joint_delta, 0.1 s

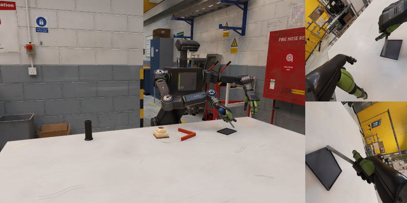R joints 61 11 -73 94 11 -83 32, 565 21 69, 39 -34 -85, 82 55 16, 0, tips 65 96 79, 21 45 87, 5 39 82, -11 36 77, -29 44 74. L joints 72 66 -69 113 66 -66 33, 500 268 122, -1 0 -100, -97 26 1, 96, tips 15 11 123, 23 -104 125, 6 -104 125, -10 -40 66, -21 -40 60. Torso joints 324. Base. Camera 1670 -855 468, -92 33 -19, 34 94 1

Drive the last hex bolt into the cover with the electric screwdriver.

R529479462491482502454500t499500501i500499494m500501494r500500494l500500498 L500500500500500500500499t500500500i501501501m500499499l500500500 B500500500
